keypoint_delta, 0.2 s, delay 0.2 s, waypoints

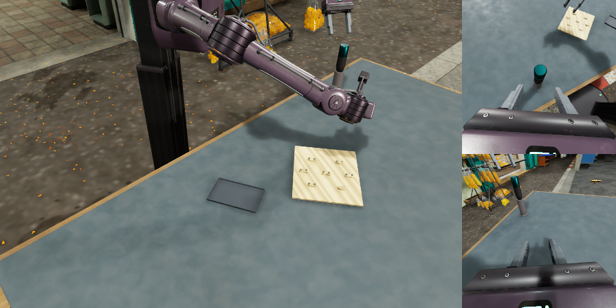R 383 611 974, 34 48 81, 92 0 -39, 40. L 418 530 1392, 12 82 -57, -98 0 -20, 64. Base. Camera 772, 0 64 77, 100 1 0

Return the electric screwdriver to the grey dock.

done
